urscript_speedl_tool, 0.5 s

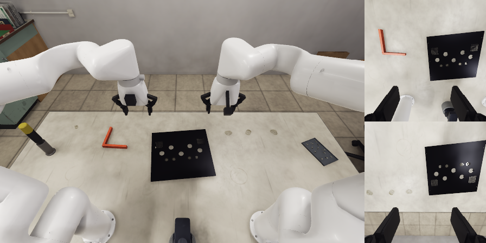R 158 514 517, 0 100 0, -100 0 0, 89. L -181 514 508, 0 100 0, 100 0 0, 89. Camera 806, 0 75 66, 100 0 0

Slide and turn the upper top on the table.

speedl(in_tool([-0.015, -0.019, 0.032, 0.00, 0.00, 0.26]), a=5) # right
rq_move(26) # right
speedl(in_tool([-0.010, 0.020, 0.032, 0.00, 0.00, -0.27]), a=5) # left
rq_move(32) # left
